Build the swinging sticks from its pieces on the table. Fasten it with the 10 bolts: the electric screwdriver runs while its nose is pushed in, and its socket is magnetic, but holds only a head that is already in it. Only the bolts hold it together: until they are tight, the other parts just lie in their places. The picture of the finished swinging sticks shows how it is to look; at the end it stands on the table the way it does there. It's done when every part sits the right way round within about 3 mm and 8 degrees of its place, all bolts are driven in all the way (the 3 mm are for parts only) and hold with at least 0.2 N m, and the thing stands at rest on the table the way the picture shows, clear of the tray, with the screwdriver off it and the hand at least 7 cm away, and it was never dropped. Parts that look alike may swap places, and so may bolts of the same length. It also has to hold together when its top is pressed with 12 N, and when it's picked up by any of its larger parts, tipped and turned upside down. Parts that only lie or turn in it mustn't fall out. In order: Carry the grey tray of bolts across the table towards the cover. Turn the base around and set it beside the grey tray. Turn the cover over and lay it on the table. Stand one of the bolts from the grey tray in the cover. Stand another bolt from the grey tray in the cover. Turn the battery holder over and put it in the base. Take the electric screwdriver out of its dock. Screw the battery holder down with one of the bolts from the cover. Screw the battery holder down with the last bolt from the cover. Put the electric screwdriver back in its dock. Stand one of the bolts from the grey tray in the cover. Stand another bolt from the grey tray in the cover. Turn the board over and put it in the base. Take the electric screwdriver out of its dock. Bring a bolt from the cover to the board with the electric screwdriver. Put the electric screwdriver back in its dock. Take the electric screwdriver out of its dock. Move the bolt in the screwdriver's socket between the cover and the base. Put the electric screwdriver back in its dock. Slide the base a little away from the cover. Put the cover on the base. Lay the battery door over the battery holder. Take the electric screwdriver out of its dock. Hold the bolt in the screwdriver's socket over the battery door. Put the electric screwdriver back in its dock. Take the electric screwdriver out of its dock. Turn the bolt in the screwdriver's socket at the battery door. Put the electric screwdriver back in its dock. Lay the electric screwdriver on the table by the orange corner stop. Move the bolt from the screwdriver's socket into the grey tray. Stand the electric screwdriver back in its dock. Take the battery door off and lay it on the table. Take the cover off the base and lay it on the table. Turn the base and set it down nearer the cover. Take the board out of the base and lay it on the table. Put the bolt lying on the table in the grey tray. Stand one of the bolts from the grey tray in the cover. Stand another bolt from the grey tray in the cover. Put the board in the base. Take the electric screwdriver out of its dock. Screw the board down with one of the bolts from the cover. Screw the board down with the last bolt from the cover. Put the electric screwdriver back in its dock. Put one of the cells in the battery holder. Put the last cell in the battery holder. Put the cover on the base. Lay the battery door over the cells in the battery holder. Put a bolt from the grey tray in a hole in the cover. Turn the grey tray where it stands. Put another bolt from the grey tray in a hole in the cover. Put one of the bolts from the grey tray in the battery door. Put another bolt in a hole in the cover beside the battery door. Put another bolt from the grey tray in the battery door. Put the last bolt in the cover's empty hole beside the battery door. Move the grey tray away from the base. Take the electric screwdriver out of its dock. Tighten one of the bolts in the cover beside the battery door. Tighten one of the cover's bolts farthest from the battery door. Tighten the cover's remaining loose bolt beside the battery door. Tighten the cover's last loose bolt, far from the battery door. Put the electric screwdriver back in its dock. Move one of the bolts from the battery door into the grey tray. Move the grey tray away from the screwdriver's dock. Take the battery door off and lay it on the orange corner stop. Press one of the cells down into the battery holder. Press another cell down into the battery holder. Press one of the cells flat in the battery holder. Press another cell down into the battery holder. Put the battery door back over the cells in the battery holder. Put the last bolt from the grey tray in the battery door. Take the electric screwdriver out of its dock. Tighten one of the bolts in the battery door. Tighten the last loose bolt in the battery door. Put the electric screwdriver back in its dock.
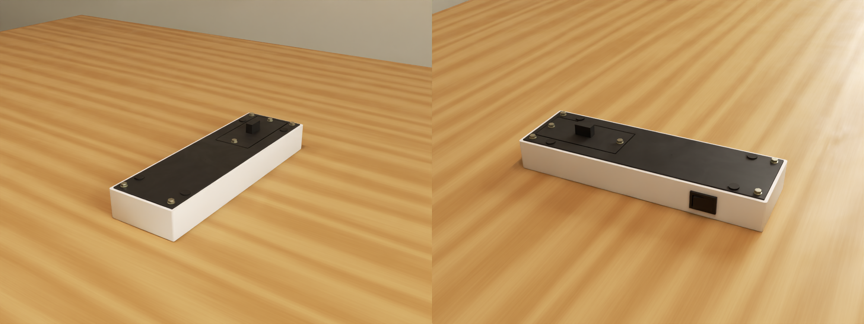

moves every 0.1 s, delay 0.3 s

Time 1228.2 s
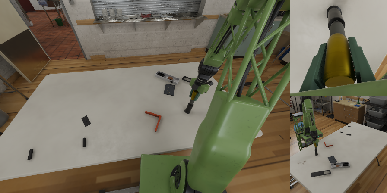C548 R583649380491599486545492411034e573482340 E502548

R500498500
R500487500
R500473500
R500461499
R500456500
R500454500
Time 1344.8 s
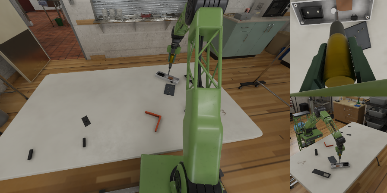C548 R559638483493599485592501460034e557519391 E502548

hold
hold
hold
hold
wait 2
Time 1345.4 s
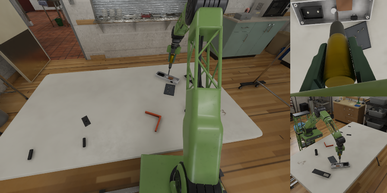C548 R559638483493599485592501460034e557519391 E502548

hold
hold
hold
hold
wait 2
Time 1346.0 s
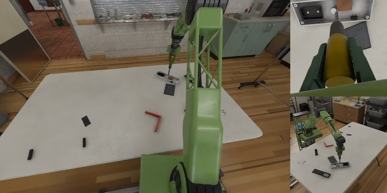C548 R559638483493599485592501460034e557519391 E502548

hold
hold
hold
hold
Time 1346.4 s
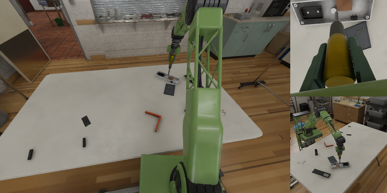C548 R559638483493599485592501460034e557519391 E502548

hold
hold
hold
hold
hold
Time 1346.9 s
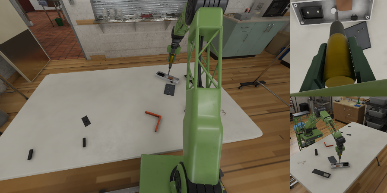C548 R559638483493599485592501460034e557519391 E502548

hold
hold
hold
hold
hold
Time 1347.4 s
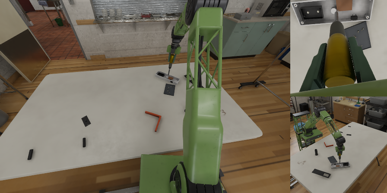C548 R559638483493599485592501460034e557519391 E502548

hold
hold
hold
hold
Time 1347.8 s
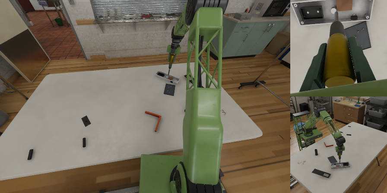C548 R559638483493599485592501460034e557519391 E502548

hold
hold
hold
hold
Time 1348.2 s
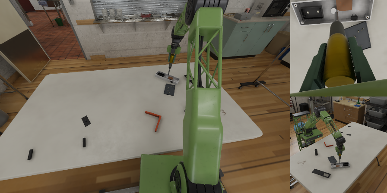C548 R559638483493599485592501460034e557519391 E502548

hold
hold
hold
hold
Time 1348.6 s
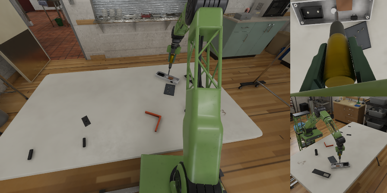C548 R559638483493599485592501460034e557519391 E502548

hold
hold
hold
hold
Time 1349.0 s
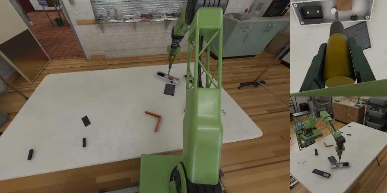C548 R559638483493599485592501460034e557519391 E502548

hold
hold
hold
hold
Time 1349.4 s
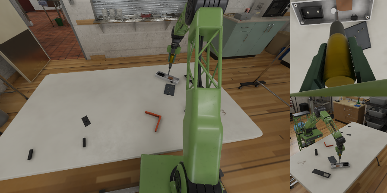C548 R559638483493599485592501460034e557519391 E502548

hold
hold
hold
hold
hold
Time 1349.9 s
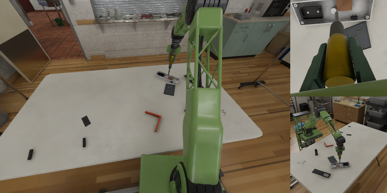C548 R559638483493599485592501460034e557519391 E502548

hold
hold
hold
hold
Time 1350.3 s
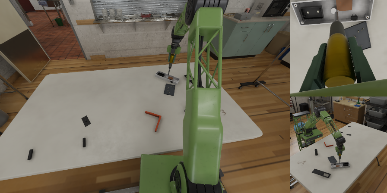C548 R559638483493599485592501460034e557519391 E502548

hold
hold
hold
hold
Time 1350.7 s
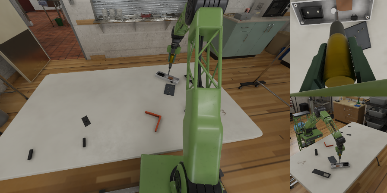C548 R559638483493599485592501460034e557519391 E502548

hold
hold
hold
hold
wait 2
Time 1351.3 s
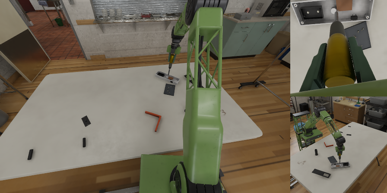C548 R559638483493599485592501460034e557519391 E502548

hold
hold
hold
hold
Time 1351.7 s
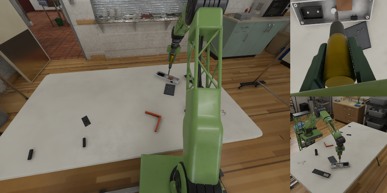C548 R559638483493599485592501460034e557519391 E502548

hold
hold
hold
hold
hold
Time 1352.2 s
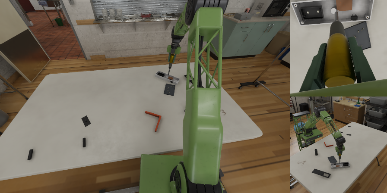C548 R559638483493599485592501460034e557519391 E502548

hold
hold
hold
hold
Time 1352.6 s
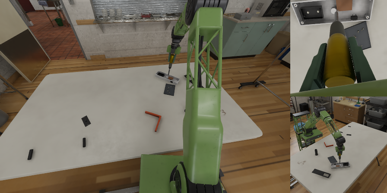C548 R559638483493599485592501460034e557519391 E502548

hold
hold
hold
hold
hold
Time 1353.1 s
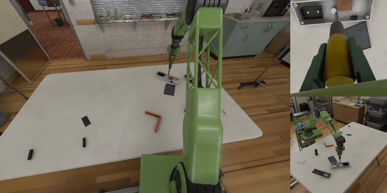C548 R559638483493599485592501460034e557519391 E502548

hold
hold
hold
hold
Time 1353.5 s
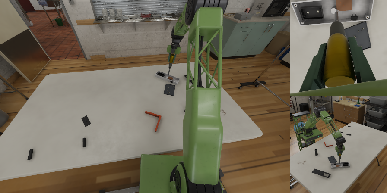C548 R559638483493599485592501460034e557519391 E502548

hold
hold
hold
hold
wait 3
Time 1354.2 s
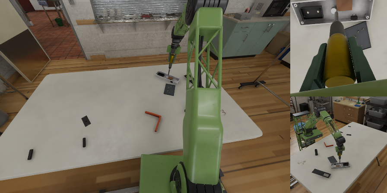C548 R559638483493599485592501460034e557519391 E502548

hold
hold
hold
hold
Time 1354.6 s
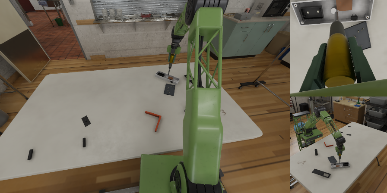C548 R559638483493599485592501460034e557519391 E502548

hold
R500491501
R500479501
R499467497
